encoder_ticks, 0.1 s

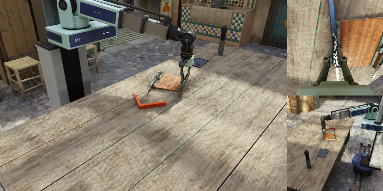R joints -22 79 106 106 0 -79 -90, 657 248 50, 0 0 -100, -93 -37 0, 11. Torso joints 680. Base. Camera 1292 -750 610, -60 63 -50, 73 68 0
1795,2943,106,106,2046,1152,1028,11,680,0,0,2048

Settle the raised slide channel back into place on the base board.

1794,2948,105,105,2046,1146,1030,10,680,0,0,2048
